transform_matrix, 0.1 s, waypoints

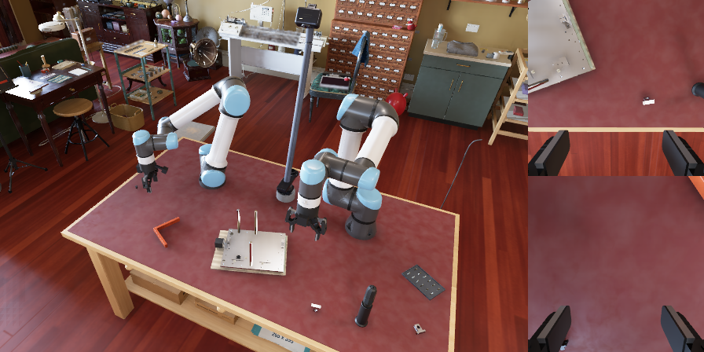R 347 -586 122, 0 1 -100, 94 33 0, 84. L 498 260 313, 2 0 -100, 0 100 0, 85. Camera 1371 488 1252, -72 -33 -61, -42 91 2
right matrix: -0.333 0.943 0.000 0.347 0.943 0.333 0.013 -0.586 0.012 0.004 -1.000 0.122; gripper: 0.084
left matrix: -1.000 0.000 0.016 0.498 0.000 1.000 -0.003 0.260 -0.016 -0.003 -1.000 0.313; gripper: 0.085

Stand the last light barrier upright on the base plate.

right matrix: -0.348 0.937 -0.005 0.322 0.937 0.348 -0.007 -0.679 -0.005 -0.007 -1.000 0.108
left matrix: -1.000 0.000 0.016 0.498 0.000 1.000 -0.001 0.260 -0.016 -0.001 -1.000 0.314
